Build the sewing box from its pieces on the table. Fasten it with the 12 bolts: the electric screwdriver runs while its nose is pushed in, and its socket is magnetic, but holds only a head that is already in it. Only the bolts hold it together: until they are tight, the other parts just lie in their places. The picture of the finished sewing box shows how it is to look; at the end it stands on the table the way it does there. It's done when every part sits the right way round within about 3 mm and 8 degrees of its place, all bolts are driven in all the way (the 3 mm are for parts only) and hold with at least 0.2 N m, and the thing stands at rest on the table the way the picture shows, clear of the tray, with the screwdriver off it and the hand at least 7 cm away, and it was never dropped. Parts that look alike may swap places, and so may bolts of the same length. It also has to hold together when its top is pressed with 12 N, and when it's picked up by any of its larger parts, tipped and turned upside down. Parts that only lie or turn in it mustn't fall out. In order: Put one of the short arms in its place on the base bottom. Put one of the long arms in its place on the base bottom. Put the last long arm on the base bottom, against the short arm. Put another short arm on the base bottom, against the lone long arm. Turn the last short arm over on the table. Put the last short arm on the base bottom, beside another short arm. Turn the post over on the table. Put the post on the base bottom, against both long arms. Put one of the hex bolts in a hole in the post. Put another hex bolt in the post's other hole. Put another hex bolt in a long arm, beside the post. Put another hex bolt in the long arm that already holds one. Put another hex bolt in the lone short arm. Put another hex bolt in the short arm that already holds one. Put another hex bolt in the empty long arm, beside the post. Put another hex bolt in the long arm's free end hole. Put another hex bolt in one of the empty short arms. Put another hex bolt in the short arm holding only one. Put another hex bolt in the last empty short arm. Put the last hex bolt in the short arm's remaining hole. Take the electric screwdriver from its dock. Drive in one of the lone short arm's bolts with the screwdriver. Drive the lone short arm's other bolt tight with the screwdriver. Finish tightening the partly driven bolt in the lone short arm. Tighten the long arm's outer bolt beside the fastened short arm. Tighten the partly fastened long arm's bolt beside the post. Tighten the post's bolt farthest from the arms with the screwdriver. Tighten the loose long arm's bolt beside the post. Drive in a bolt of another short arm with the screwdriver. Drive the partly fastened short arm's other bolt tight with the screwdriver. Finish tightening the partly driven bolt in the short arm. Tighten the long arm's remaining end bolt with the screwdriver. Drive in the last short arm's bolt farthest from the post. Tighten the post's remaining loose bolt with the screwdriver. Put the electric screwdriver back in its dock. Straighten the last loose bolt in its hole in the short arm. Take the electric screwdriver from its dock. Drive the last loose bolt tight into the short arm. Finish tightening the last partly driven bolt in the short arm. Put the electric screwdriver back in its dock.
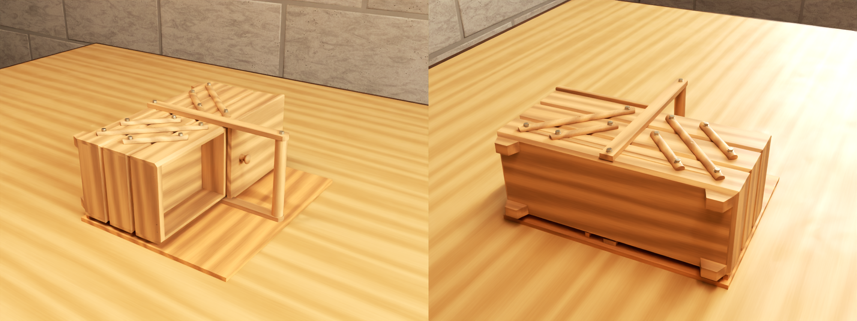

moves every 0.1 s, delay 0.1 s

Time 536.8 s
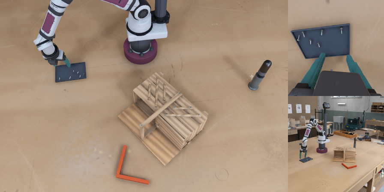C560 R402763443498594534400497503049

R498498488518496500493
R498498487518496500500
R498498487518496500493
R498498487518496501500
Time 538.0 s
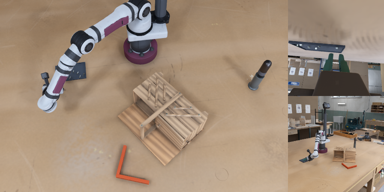C560 R399766429489550586401500487014

hold
hold
R500500501500500500503
hold
R500500500
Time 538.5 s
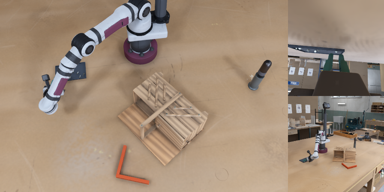C560 R399766429488550586401500486014

R500500500500500500497
hold
hold
hold
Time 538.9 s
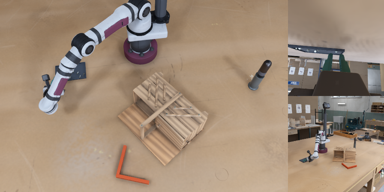C560 R399766429488550586401500486013

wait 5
R501502500500498500500
R501505500500496500500
R500505500
R500505500
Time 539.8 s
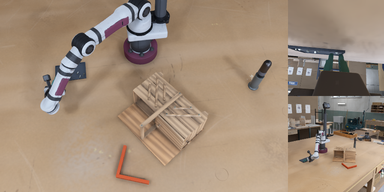C560 R399768429485550585401500483013

hold
hold
R500501500500500500495
hold
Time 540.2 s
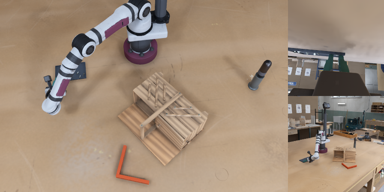C560 R399769429485550585401500483013

R500501500500500500495
R500501500500500500497
hold
hold
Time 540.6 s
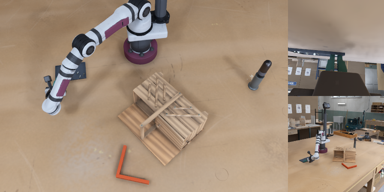C560 R399769429485550585402500483006

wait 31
R500497500
R500491500
R503483497498499499500
R507474493496497497500
R514468488494494494500
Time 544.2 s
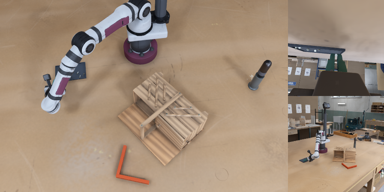C560 R400763428484552584402501481006

R521465482492492491500
R525464478490491489500
R527464477489491488500
R528465477489491488500
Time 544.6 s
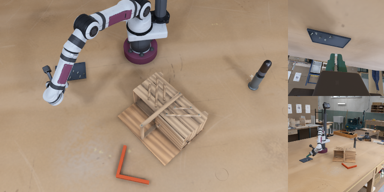C560 R409748420482565574406510468006

R529468477489490488500
R532472476489490488500
R534476477489491488500
R537481477489491488500
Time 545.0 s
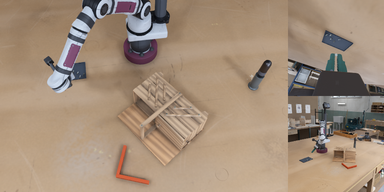C560 R422735410484579559414518452006

R540485476489490487500
R542491476489490487500
R545496476489491488500
R547499476489491488500
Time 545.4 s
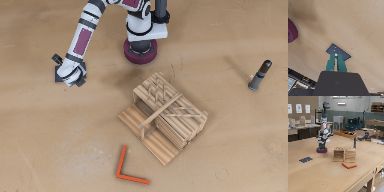C560 R440730400490590543427523436006

R548501476489490487500
R549501476488490487500
R550501477488490487500
R552501479488490487500
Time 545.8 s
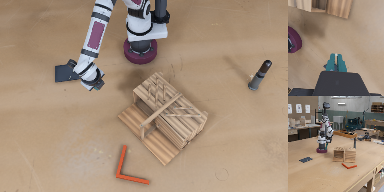C560 R458730391499596529439523424006

R552501480488490488500
R552500482488490488500
R552500484488490487500
R553499486488490487500
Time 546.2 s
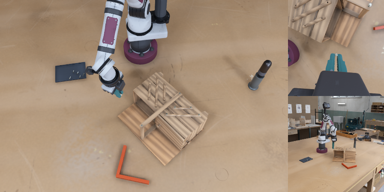C560 R483730382514598512457517411006

R554498489488490487500
R551500492489490488500
R546503493490491489500
R533508495493494491500
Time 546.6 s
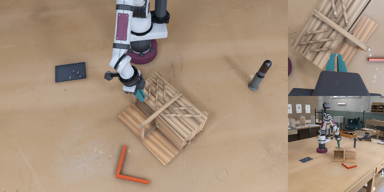C560 R505730378529596499473508404006

R518514497496497495500
R507513499
hold
hold
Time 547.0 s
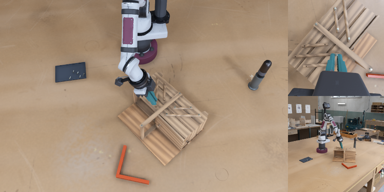C560 R512735377535594496478504403006

R500500499500500499500
hold
hold
hold
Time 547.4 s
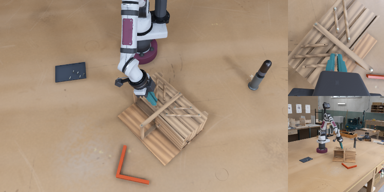C560 R512735377536593496478504403006

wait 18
R500502501
R500504501
R500505501
hold
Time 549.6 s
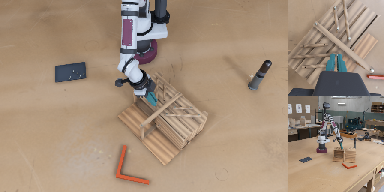C560 R512736377536593496478504403006

hold
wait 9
R500500499
hold
hold
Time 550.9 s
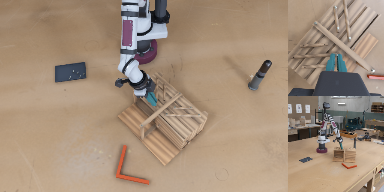C560 R512736377536593496478504403006

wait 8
R500501500
R500502500
R500503500
hold
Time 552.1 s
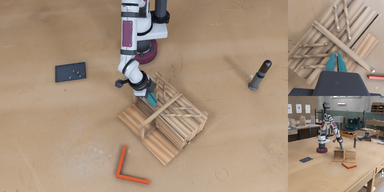C560 R512737377536593496478504403006

R500502500
R500502500
R500502500
R500502500
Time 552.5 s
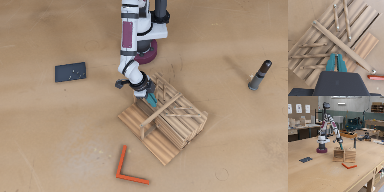C560 R512738377536593496478504403006

R500502500
R500502500
R500502500
R500502501
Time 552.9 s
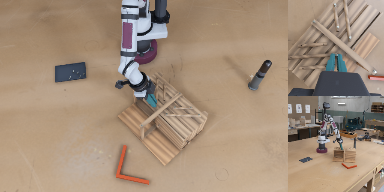C560 R512739377536593496478504403006

R500502501
hold
R500502500
hold
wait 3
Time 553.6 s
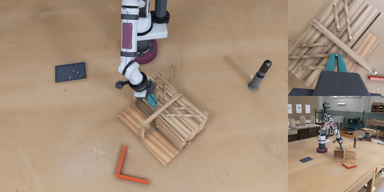C560 R512739377536593496478504403006

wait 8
R499502500
hold
hold
R499502501500500501506
R499501501
R499500500
hold
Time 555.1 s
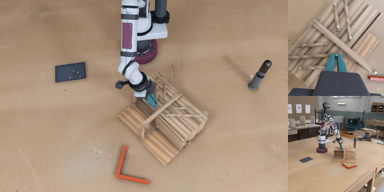C560 R512739377536593496478504403012

hold
hold
hold
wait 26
R500497500
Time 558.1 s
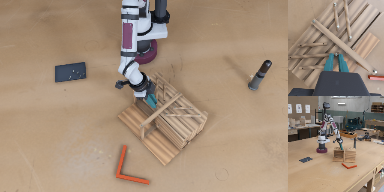C560 R512739377536593496478504403012

R499491500
R494487502501501501500
R486485504503503503500
R475488507507506505500
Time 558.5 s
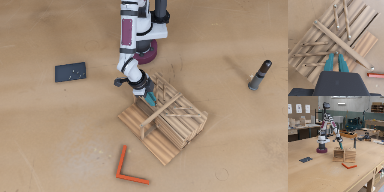C560 R509734378534594497476505403012

R464495509510509508500
R458500512511511510500
R456501513512511510500
R456501515512510510500
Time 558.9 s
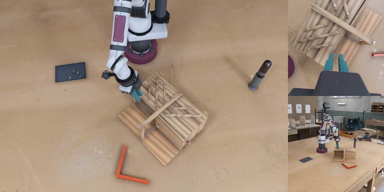C560 R494733382524597506462515408012

R456501518512510511500
R457501520512511511500
R458500521512511511500
R459500522512510511500
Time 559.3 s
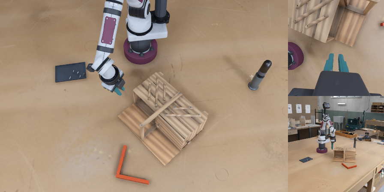C560 R473733391511597521444524421012

R460500524513510511500
R460500524513511511500
R460499524512511511500
R461499525512510511500
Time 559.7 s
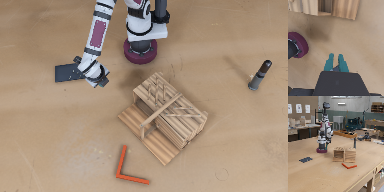C560 R456733401502593537428527436012

R461500526512510511500
R462502526512510511500
R465505526513510510500
R468508525513510510500
